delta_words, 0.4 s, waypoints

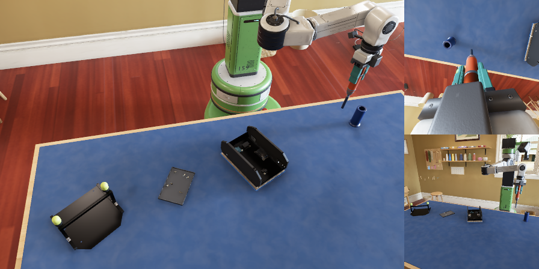R 573 772 955, 0 100 -1, -81 -1 -58, 30. Base. Camera 1819, 0 75 66, 100 0 0

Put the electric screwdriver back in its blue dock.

R right 98 down 8 away 31 ccw 11 close 30 B500500500
